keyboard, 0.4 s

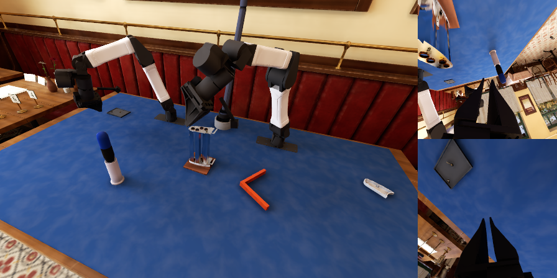R -530 451 860, -25 95 19, 62 31 -72, 11. L -49 311 518, -70 72 1, -41 -39 -82, 14. Camera 560, 2 58 81, 100 -4 0

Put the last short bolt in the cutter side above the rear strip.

R> a26 f29 w76 k6 e12 l7 L> x1
